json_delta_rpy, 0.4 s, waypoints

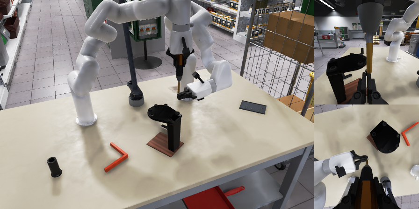R 352 132 407, -1 0 -100, -19 -98 0, 30. L 356 148 220, 0 -99 -10, -100 0 0, 2. Camera 1282 -328 856, -78 29 -55, 36 93 -3

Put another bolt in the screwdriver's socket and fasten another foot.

{"right": {"position": {"x": 0.1, "y": -0.3, "z": 0.8}, "rotation": {"roll": 0.1, "pitch": 0.0, "yaw": 0.0}, "grip": 0.23}, "left": {"position": {"x": -1.4, "y": 2.1, "z": 2.3}, "rotation": {"roll": 4.5, "pitch": 0.1, "yaw": 0.0}, "grip": 0.01}}
